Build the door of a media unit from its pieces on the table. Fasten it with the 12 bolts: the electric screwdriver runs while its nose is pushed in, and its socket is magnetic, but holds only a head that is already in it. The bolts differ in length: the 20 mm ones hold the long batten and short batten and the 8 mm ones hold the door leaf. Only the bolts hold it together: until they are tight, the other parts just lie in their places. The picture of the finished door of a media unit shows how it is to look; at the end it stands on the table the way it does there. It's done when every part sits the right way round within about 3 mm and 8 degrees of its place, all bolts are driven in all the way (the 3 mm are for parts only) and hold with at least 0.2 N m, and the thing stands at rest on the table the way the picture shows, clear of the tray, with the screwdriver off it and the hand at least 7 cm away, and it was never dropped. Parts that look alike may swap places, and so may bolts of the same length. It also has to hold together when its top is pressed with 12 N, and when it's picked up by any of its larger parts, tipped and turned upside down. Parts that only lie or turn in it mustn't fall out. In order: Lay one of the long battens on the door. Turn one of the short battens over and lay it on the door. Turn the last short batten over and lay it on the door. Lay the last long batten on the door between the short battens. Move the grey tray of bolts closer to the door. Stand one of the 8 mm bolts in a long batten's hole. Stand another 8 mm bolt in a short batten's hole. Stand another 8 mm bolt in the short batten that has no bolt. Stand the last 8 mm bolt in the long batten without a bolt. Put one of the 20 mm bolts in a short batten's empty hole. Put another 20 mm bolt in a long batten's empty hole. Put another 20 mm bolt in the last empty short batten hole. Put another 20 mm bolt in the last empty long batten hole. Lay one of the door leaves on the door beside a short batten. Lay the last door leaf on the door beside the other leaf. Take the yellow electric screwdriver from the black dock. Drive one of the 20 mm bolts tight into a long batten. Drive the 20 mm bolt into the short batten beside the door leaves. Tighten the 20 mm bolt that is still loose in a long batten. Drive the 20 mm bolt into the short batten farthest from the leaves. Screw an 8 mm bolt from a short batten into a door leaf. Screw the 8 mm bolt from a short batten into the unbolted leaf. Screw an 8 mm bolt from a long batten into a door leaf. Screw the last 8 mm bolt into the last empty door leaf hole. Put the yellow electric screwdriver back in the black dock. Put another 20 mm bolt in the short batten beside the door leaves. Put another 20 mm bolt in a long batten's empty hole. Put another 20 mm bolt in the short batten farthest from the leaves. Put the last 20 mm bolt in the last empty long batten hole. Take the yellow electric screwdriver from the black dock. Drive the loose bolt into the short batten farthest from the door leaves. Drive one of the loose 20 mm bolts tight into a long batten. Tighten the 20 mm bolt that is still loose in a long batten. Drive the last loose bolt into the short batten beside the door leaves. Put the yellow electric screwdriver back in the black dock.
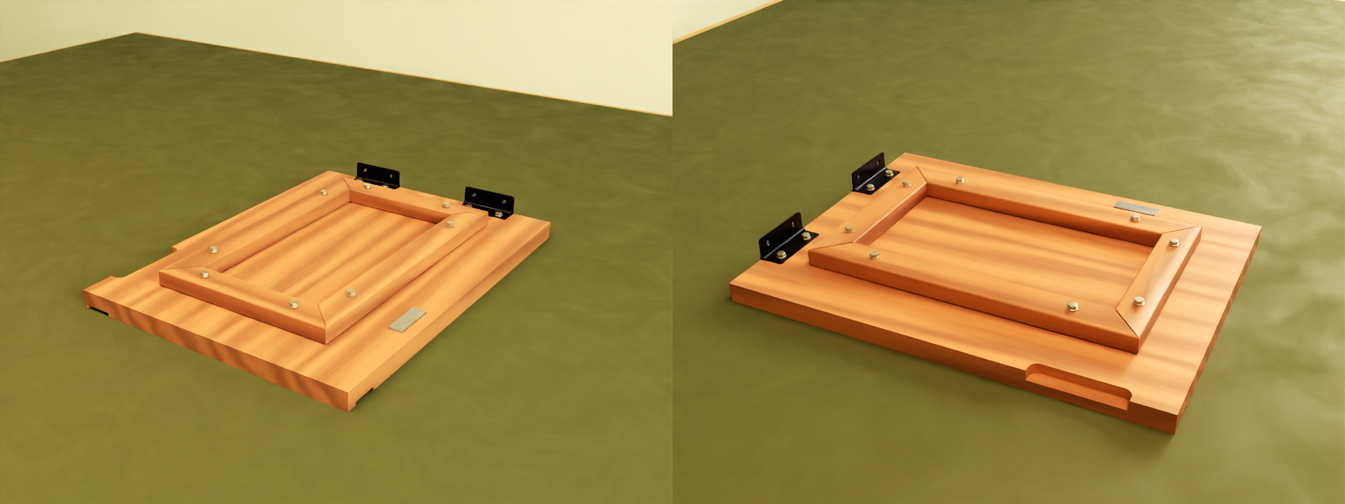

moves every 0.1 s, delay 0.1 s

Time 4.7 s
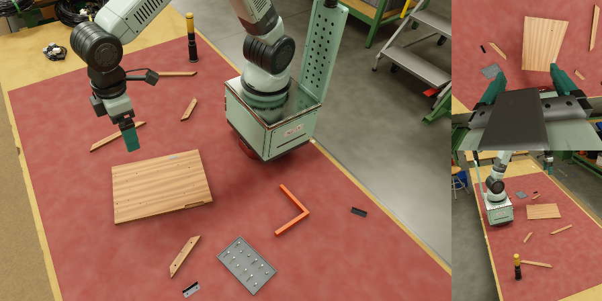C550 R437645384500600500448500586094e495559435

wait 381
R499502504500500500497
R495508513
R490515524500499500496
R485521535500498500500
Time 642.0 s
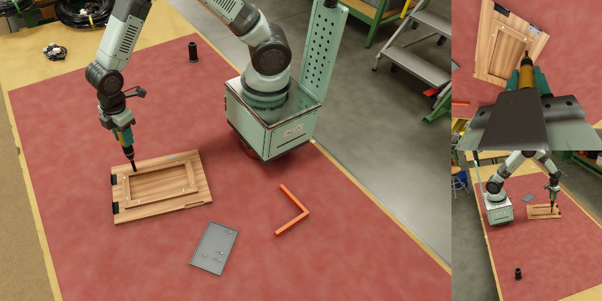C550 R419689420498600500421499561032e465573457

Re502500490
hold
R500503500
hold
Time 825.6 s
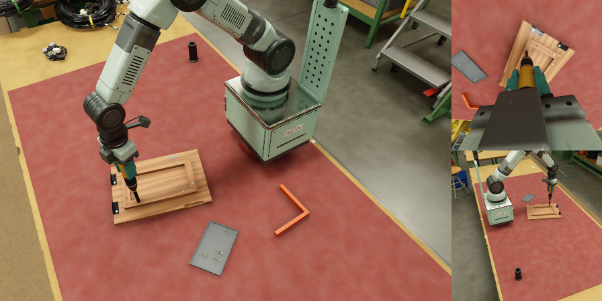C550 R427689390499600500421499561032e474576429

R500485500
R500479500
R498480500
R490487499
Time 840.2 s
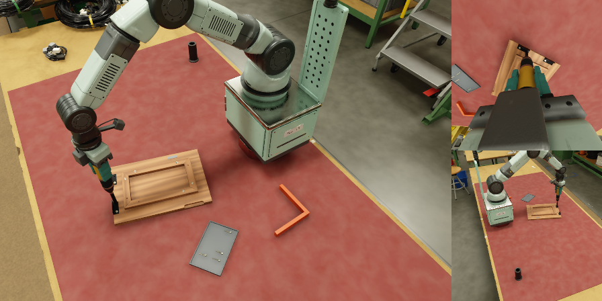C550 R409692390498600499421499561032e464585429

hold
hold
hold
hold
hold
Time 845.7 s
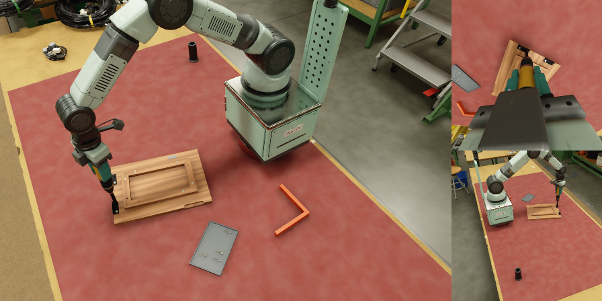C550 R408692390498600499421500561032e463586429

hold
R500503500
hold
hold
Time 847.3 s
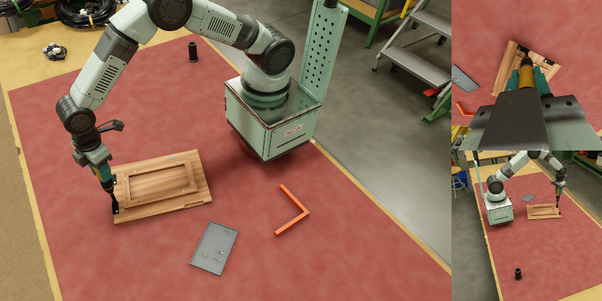C550 R408693390499600499421500561032e463586429

hold
R500504500
hold
hold
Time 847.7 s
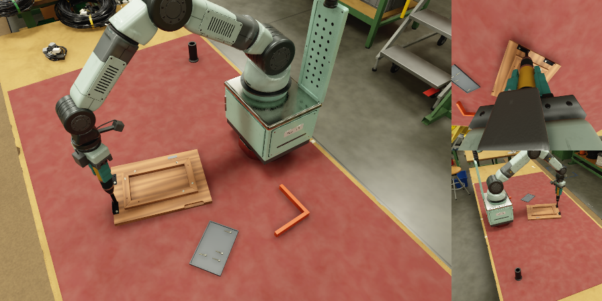C550 R408693390499600499421500561032e463587429

hold
hold
hold
hold
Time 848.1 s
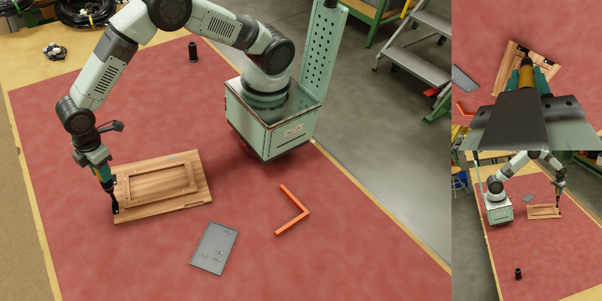C550 R408693390499600499421500561032e463587429

R501504501
hold
hold
hold
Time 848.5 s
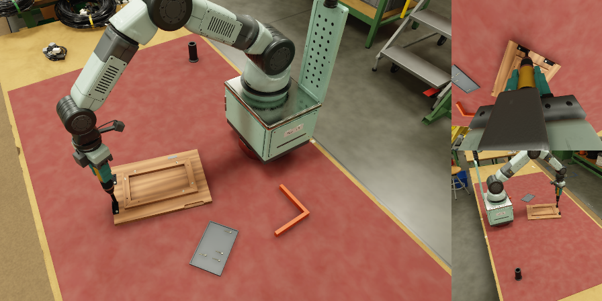C550 R408693390499600498421500561032e463586429

hold
hold
R500504500
hold
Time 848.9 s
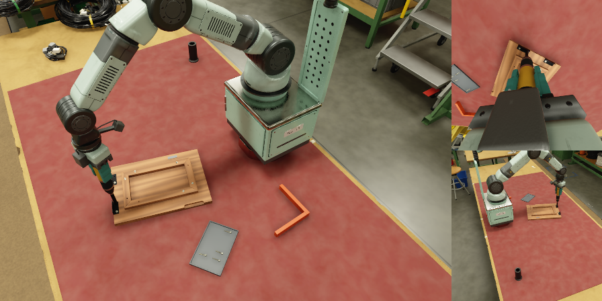C550 R408694390499600499420500560032e463587429

hold
hold
hold
hold
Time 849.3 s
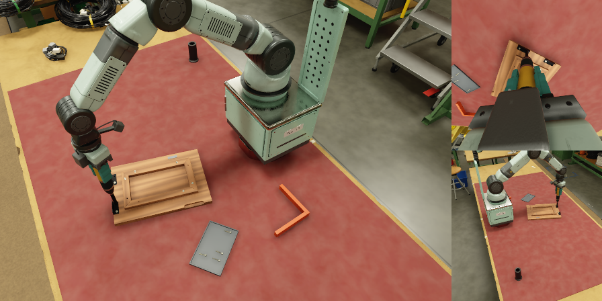C550 R408694390499600499421500561032e463587429

hold
hold
hold
hold
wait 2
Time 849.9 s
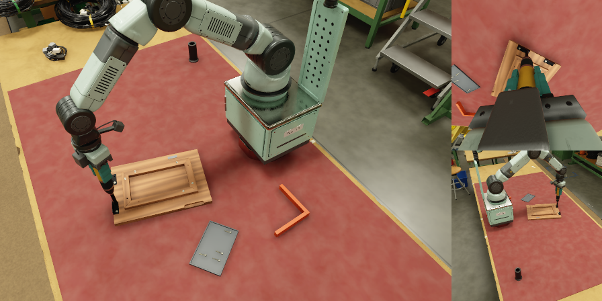C550 R408694390499600499421500561032e463587429

hold
hold
hold
hold
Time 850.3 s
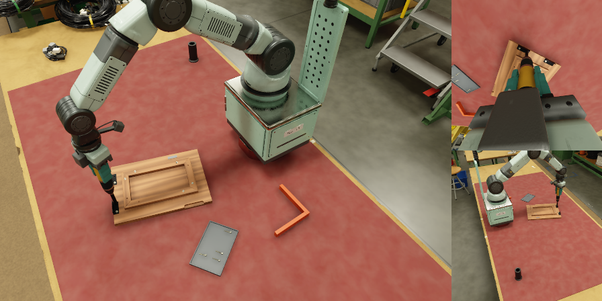C550 R408694390499600499421500561032e463587429

hold
hold
hold
hold
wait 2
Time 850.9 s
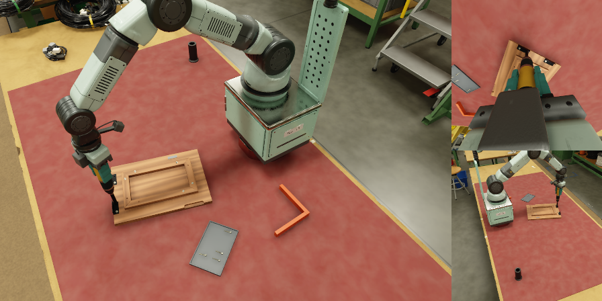C550 R408694390499600499421500561032e463587429

hold
hold
hold
hold
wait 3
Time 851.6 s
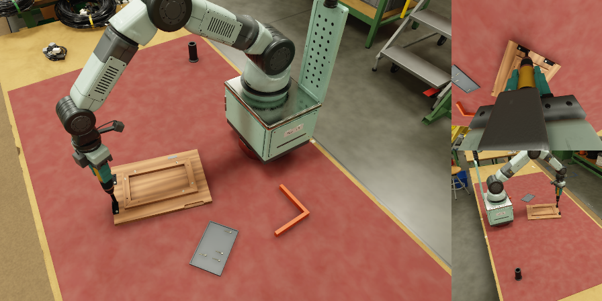C550 R408694390499600499421500561032e463587429

hold
hold
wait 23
R500502501
R500496501501497500500
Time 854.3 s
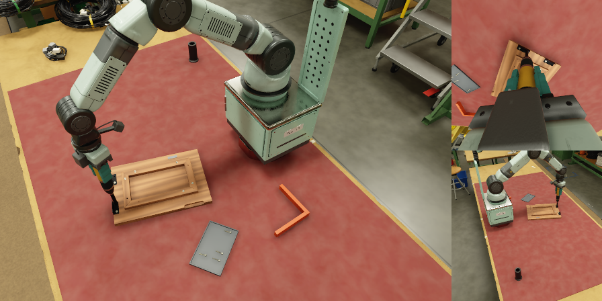C550 R408694390499600499421500561032e463587429

R499490500501495500500
R499485501501498500500
R502480503500502499500
R510483509500503500500
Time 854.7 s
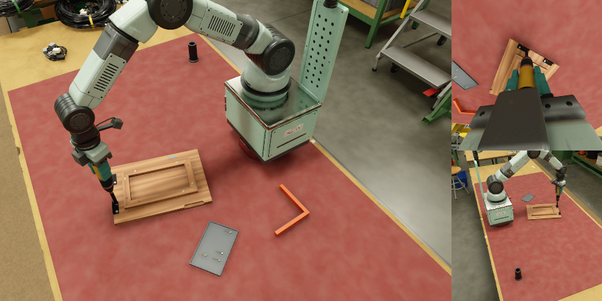C550 R408689391499600500419499559032e464584430

R520487517
R530487524
R536487530
R536488531
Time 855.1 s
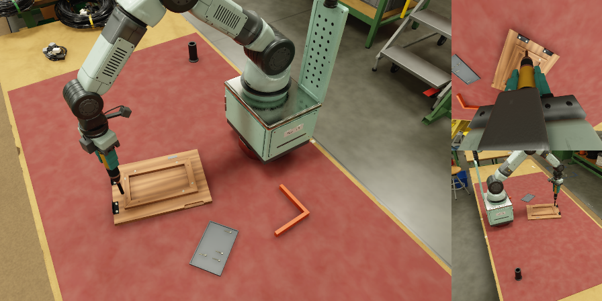C550 R418684399499600499420499560032e473573436

R536491532
R536494533
R536498534500501499500
R537502535
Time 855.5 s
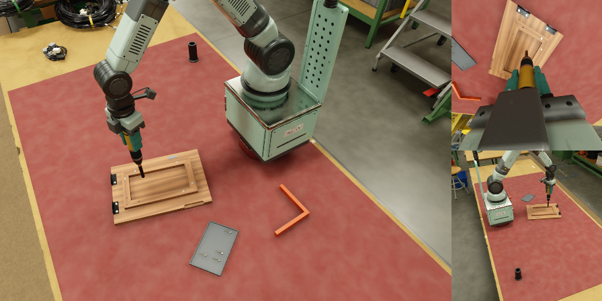C550 R433681412499600499420499560032e482563444

R535505534
R531505531
R526506526
R517508516
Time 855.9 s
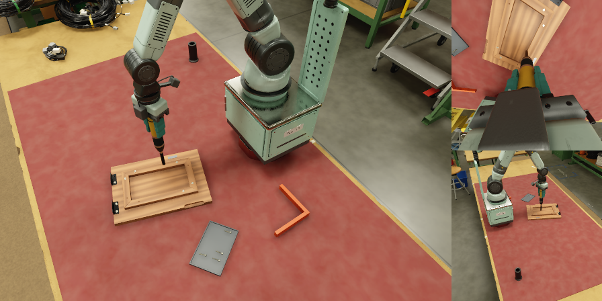C550 R447684426499600499421500561032e489558450

R508508506
R503505502
hold
R500499500
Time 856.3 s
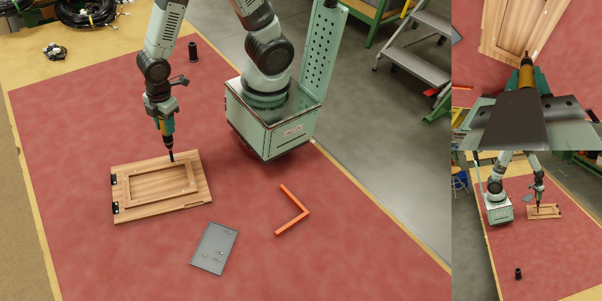C550 R450687429499600499421500561032e488559450

hold
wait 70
R502499500
R507500502
R510501503
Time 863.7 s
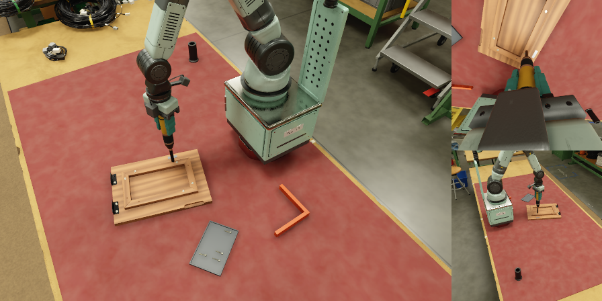C550 R451687429499600499421500561032e489558450

R507501502
R502500500
R500501500
R500501500
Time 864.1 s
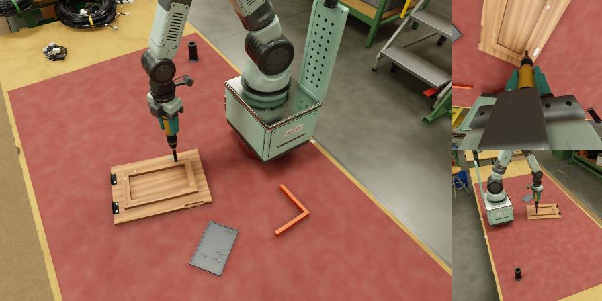C550 R453688430499600499421500561032e489558450

R500501500
hold
R500501500
R500501500
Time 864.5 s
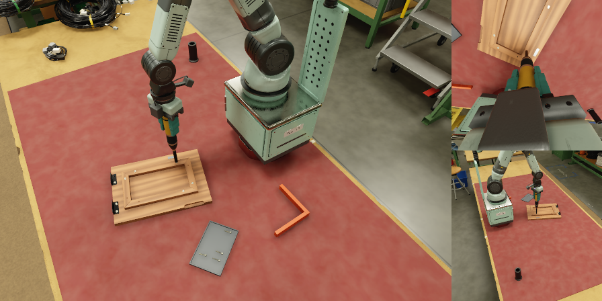C550 R453688430499600499421500561032e488558449

R500501500
R500501500
hold
R500501500
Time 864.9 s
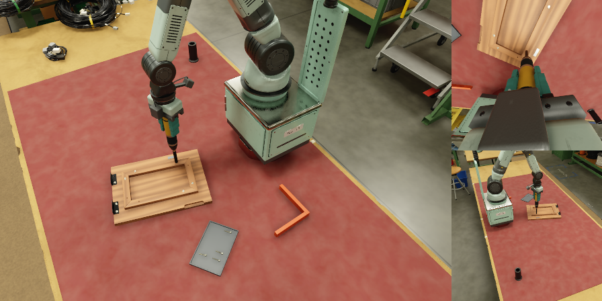C550 R453689430500600499421500561032e488559449

hold
hold
hold
hold
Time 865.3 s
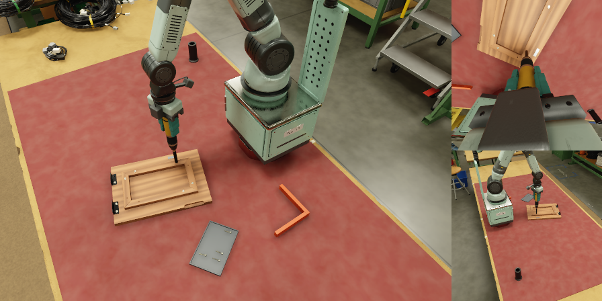C550 R453689430500600499421500561032e488559449

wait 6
R501501501
R501500501
R501500501
hold
R500500501500494500500
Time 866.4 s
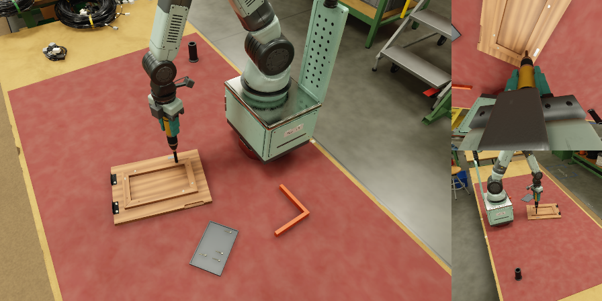C550 R453689430499600499421500561032e488559449

R500500500500486500500
R500500500500481500500
R500500500501480500500
R500500500500481500500
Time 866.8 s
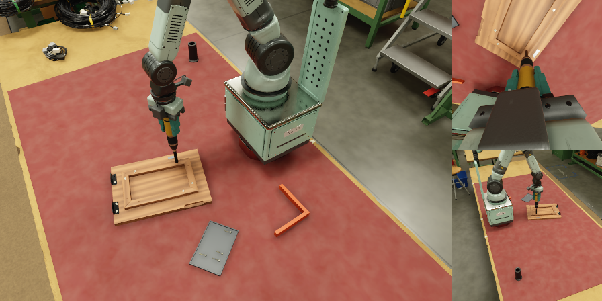C550 R453689430500600499410500544032e487559451

R500500500500483500500
R500500500500495501500
R500500500500509501500
R500500500500518501500
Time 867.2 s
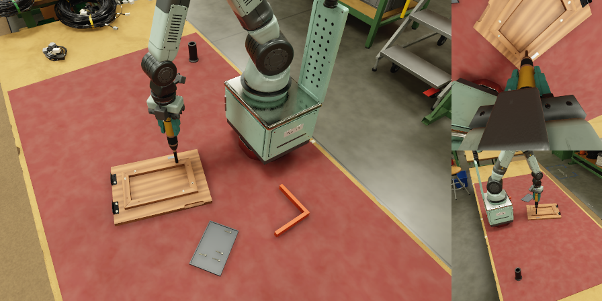C550 R453689430499600499405500530032e487559451

R500500500500520500500
R500500500500519500500
R500500500500519500500
R500500500499512500500
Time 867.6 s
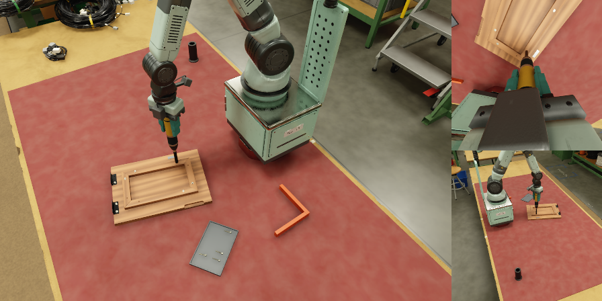C550 R453689430499600499415500552032e487559450

hold
hold
R500500500500500500500
hold
hold
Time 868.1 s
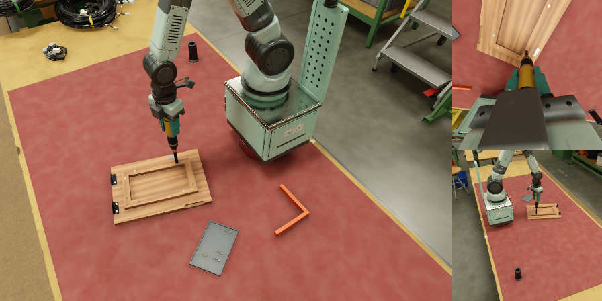C550 R453689430499600499421500561032e488559449

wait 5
R500496500
R501488500
R500481500
R500478500
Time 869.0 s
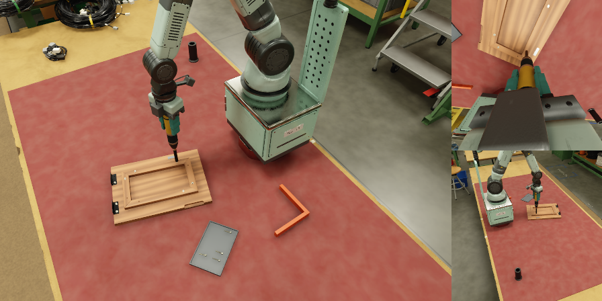C550 R453685430499600499421500561032e491557451

R493482499
R482487497
R469491495
R459492493
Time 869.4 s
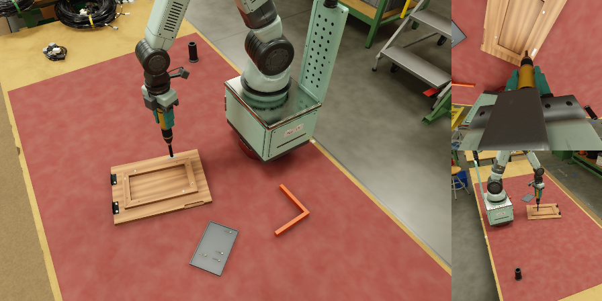C550 R449680429499600499421500561032e493556452

R452494492
R449496490
R449500489
R449503488
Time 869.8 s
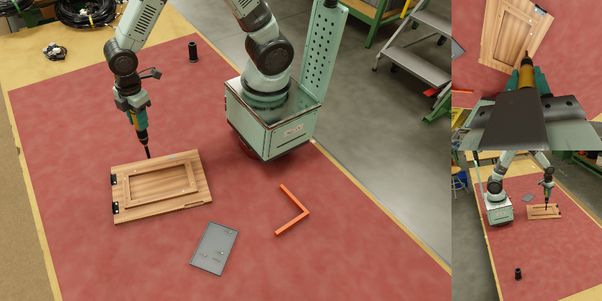C550 R429678426500600499421500561032e483561451

R449506487
R450507488
R456508490
R467508493
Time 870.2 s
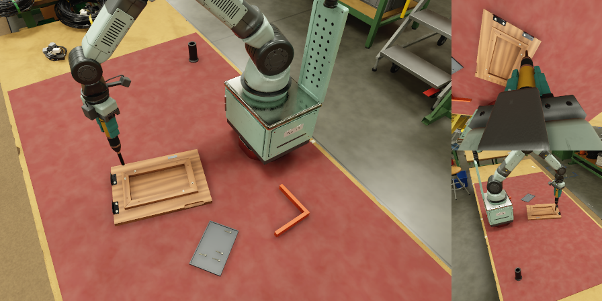C550 R406681420500600499421500561032e467574446

R479510495
R489513497
R497514498
R500514499501500500500
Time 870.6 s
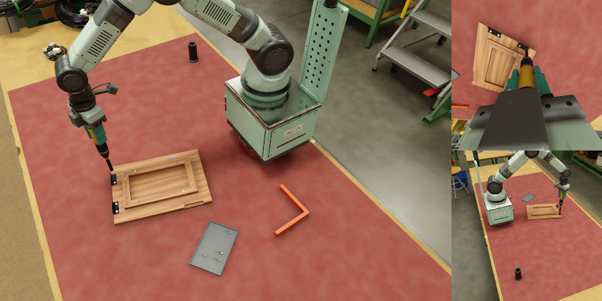C550 R400687418499600499421500561032e462580444

R500510499
hold
hold
hold
R501499500
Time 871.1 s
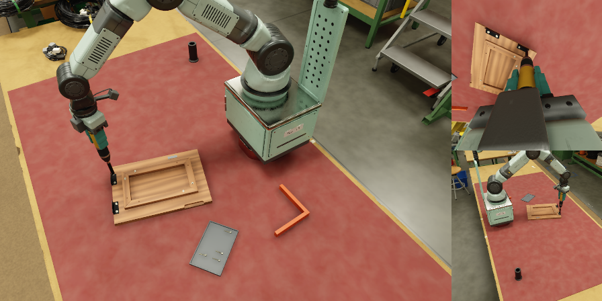C550 R400689418499600500421499561032e461582443

hold
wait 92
R500500500
hold
R500500500
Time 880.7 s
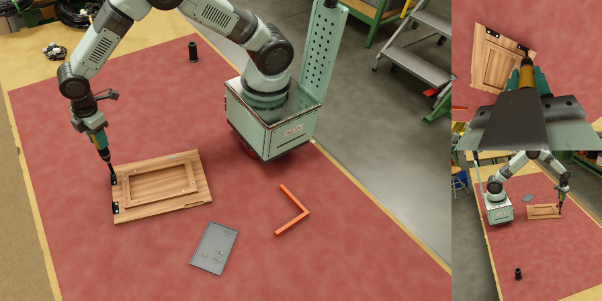C550 R400690418499600500421499561032e461582443

R500500500
R500501500
hold
R500501500
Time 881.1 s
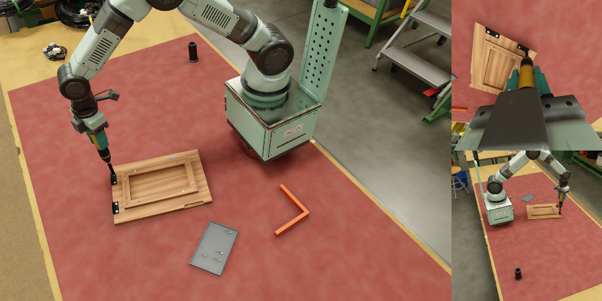C550 R400690418499600500421499561032e460582443

hold
R500500500
R500500500
R500501500
hold
hold
R500500500
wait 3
R501500499
hold
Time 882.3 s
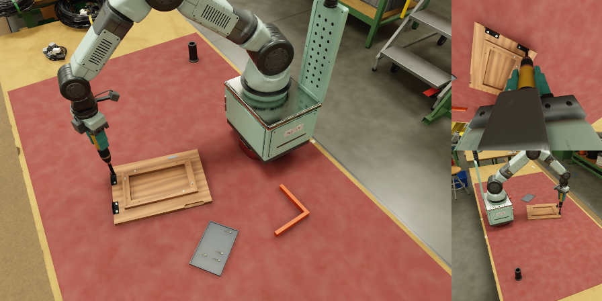C550 R400691418499600500421499561032e460582443

R500500498
hold
R500499498
R501499499
